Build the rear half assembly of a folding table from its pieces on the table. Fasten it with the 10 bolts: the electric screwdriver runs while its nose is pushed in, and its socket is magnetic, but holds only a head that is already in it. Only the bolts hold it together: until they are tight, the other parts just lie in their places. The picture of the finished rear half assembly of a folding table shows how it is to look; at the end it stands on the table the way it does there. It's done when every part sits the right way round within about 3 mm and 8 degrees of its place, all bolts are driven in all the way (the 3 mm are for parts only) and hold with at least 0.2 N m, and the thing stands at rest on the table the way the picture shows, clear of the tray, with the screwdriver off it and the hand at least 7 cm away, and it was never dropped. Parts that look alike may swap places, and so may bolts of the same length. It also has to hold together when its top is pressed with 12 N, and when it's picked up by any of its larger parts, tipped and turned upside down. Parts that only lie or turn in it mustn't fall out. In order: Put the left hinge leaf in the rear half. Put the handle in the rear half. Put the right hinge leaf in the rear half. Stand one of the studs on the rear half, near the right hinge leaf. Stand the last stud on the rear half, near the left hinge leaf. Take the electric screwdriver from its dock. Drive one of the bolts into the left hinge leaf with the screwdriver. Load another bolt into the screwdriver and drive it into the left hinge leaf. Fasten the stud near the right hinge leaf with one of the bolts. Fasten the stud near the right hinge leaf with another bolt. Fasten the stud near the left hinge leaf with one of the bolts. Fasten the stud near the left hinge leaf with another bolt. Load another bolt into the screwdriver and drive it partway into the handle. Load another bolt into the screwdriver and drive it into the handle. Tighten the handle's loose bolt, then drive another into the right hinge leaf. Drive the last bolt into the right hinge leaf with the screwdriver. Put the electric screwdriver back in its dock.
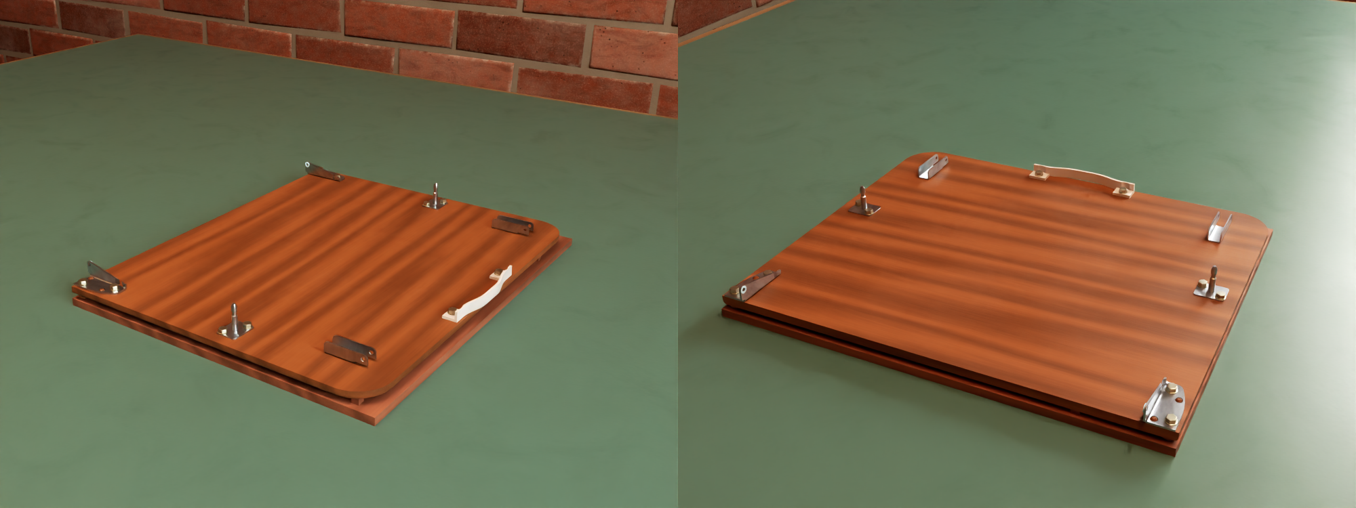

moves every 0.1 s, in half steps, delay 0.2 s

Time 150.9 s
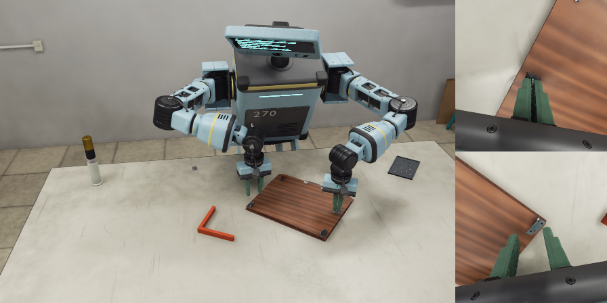C531 R514727554500600500403500475034e442656577 L587740544501600501406501534003e647669589

L500508500
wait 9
L502506495
hold
L502506499
L501506502
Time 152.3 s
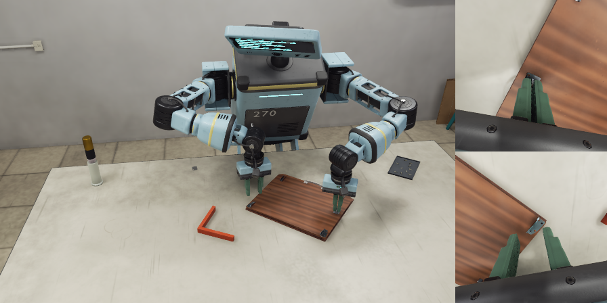C531 R514727554500600500403500475034e442656577 L587740544501600501406501534003e646669589

L500506500
L499506498
L502508499
L503506501
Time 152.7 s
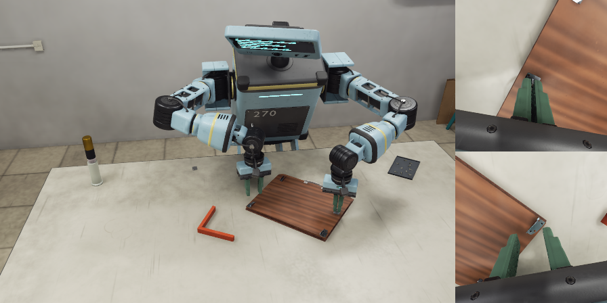C531 R514727554500600500403500475034e442656577 L587740544501600501406501534003e646669589

L501506502
hold
hold
hold
